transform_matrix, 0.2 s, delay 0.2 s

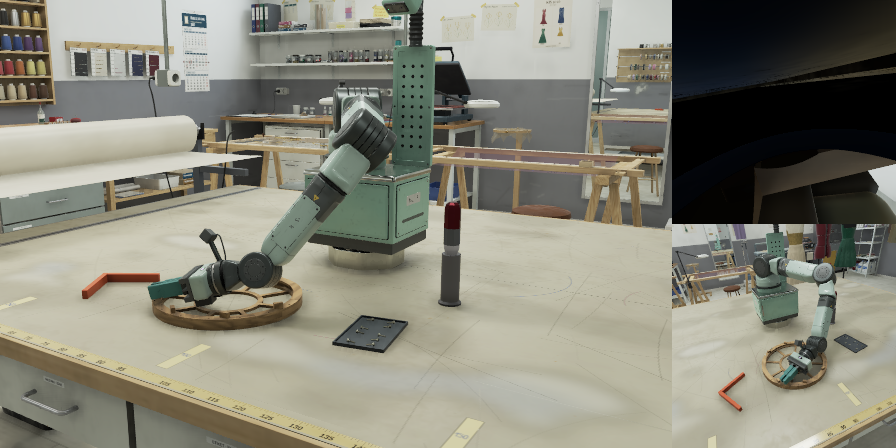R 559 -169 44, 39 -89 -23, 92 40 -1, 6. Camera 1460 827 465, -83 -52 -22, -53 85 0
matrix: -0.099 0.916 0.389 0.559 0.208 0.402 -0.892 -0.169 -0.973 -0.008 -0.230 0.044; gripper: 0.006

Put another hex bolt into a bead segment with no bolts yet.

matrix: -0.099 0.916 0.389 0.559 0.208 0.402 -0.892 -0.169 -0.973 -0.008 -0.230 0.042; gripper: 0.000
